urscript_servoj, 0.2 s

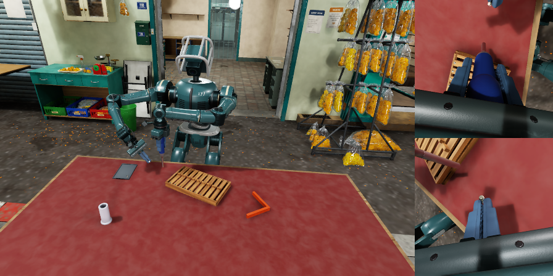R joints 81 59 -100 100 -59 48 -20, 453 -167 842, 3 66 -75, 69 -55 -47, 2. L joints 91 -1 -82 71 -92 97 -27, 470 -73 955, 0 -1 -100, -99 16 0, 35. Torso joints 341. Base. Camera 1544 399 1625, -87 -18 -47, -22 98 3
servoj([1.4169, 1.0320, -1.7480, 1.7500, -1.0277, 0.8446, -0.3571]) # right
rq_move(251) # right
servoj([1.5820, -0.0126, -1.4279, 1.2455, -1.5972, 1.7007, -0.4766]) # left
rq_move(173) # left
set_torso([0.341])
set_base([0.000, 0.000, 0.0000])

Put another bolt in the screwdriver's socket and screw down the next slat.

servoj([1.3218, 1.0196, -1.6783, 1.7838, -1.0455, 0.7078, -0.6236]) # right
rq_move(255) # right
servoj([1.5833, -0.0125, -1.4268, 1.2460, -1.5965, 1.7019, -0.4761]) # left
rq_move(255) # left
